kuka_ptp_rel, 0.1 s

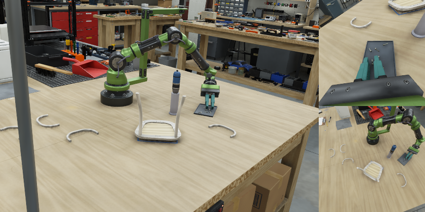R joints -51 59 10 78 -88 96 -68, 388 292 21, 50 -63 -59, -78 -62 0, 17. Camera 1208 -1032 596, -62 70 -36, 73 68 6

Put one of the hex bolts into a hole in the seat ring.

PTP_REL {A1 -0.01, A2 0.12, A3 -0.02, A4 -0.21, A5 0.07, A6 0.13, A7 -0.34}
GRIP(0.0)
